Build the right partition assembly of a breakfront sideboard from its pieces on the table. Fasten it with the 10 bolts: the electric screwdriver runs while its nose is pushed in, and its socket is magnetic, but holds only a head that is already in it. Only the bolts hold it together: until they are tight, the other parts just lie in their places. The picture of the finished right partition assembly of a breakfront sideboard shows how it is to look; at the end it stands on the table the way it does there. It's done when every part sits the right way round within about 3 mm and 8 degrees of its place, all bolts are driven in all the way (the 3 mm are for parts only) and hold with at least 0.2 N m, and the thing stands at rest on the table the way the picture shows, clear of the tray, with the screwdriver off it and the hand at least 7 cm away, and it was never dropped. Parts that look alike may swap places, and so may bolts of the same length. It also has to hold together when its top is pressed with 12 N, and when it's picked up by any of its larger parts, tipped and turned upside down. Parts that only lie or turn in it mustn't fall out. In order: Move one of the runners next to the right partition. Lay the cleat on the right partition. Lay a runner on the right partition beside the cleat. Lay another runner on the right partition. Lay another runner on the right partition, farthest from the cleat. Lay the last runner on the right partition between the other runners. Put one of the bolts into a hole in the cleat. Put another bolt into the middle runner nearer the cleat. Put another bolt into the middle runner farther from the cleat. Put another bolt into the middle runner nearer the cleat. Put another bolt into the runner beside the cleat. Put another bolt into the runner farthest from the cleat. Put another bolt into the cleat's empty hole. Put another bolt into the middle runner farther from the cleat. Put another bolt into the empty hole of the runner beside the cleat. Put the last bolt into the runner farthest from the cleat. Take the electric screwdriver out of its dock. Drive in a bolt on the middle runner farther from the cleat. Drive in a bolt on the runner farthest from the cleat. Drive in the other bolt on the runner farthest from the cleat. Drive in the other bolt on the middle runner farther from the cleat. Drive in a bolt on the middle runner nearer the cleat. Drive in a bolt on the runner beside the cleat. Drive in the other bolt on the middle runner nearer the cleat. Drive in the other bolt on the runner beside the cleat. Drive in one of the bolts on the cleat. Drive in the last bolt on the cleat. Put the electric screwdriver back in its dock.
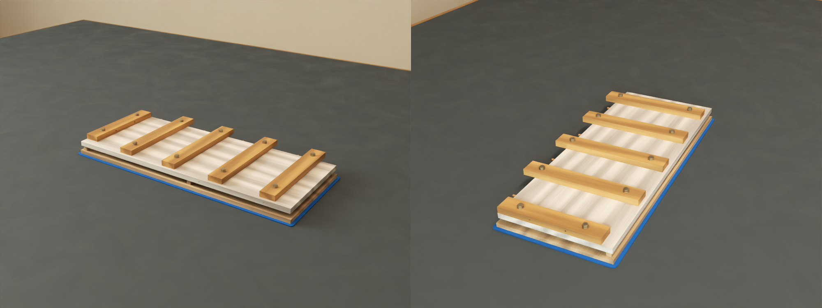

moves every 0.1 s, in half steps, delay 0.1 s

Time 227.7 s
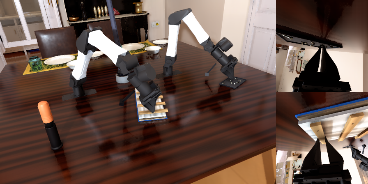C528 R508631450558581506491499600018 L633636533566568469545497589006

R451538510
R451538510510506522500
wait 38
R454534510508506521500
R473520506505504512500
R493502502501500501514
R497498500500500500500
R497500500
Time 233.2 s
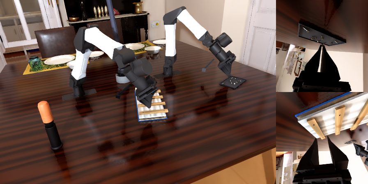C528 R502622451558581510507483598032 L622629527557575466545506589006

R440490519546546508500 L394490457491498535500
R442492523546546508500 L397486454489496533500
R445492529547544510500 L395484453489494536500
R448490532549544511500 L395484450491494537500
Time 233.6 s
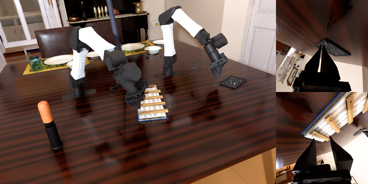C528 R491622454557581516537457582045 L601629519539584464540520590006

R452488533549542511500 L395486450491492540500
R457486534549542511500 L393490449494490543500
R460486534549540514500 L393488449496486544500
R462484534551540515500 L393486446497486543500
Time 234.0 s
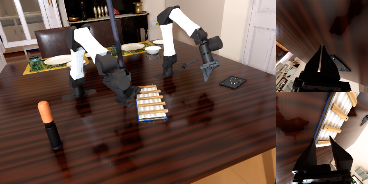C528 R483622459556579526561439551045 L581628511517591462526533591006

R465482533551540515500 L393488449500484545500
R467482532551540515500 L391490449504484546500
R471480530551538515500 L392488450509482548500
R473478527552538517500 L392486450511482547500
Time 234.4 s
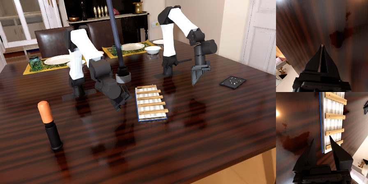C528 R477621465555574538577437511045 L560626501494593463505537593006

R475482526554538518500 L394486451514480547500
R476490524555538522500 L394488451517480547500
R480492522555536522500 L397490457521480545500
R483488519557536521500 L400492459524480542500
